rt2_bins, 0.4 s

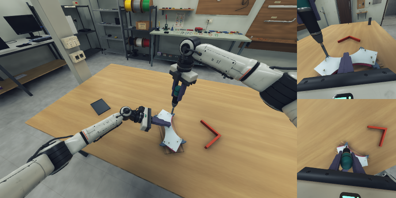R 562 -158 200, 0 0 -100, -86 -50 0, 36. L 471 -117 60, -3 -93 -36, -100 3 0, 0. Base. Head 0 44. Camera 151 0 576, 72 0 -69, 0 -100 0

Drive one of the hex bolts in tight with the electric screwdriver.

0 128 128 128 128 128 128 255 128 128 128 128 128 128 255 128 128 128 128 128
